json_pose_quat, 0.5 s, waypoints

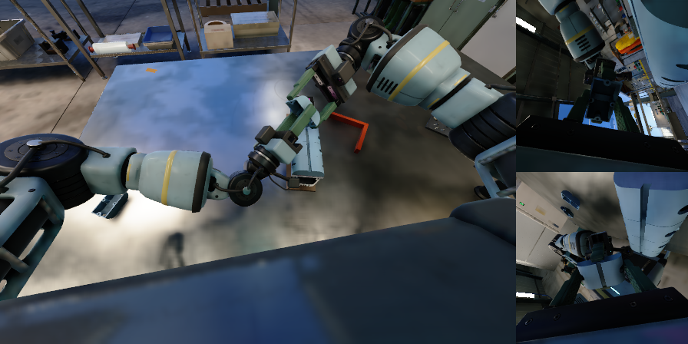R 503 -168 949, -57 75 -34, -42 -62 -66, 76. L 498 -160 946, 60 -73 34, 69 25 -68, 43. Base. Camera 209 -11 1204, 51 -9 -85, -17 -99 0
{"right": {"position": [0.503, -0.168, 0.949], "rotation": [0.429, -0.817, 0.059, 0.380], "gripper": 0.076}, "left": {"position": [0.498, -0.160, 0.946], "rotation": [0.544, 0.022, 0.574, -0.612], "gripper": 0.043}, "base": [0.000, 0.000, 0.000]}

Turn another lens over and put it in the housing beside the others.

{"right": {"position": [0.505, -0.169, 0.949], "gripper": 0.066}, "left": {"position": [0.496, -0.157, 0.945], "gripper": 0.066}}
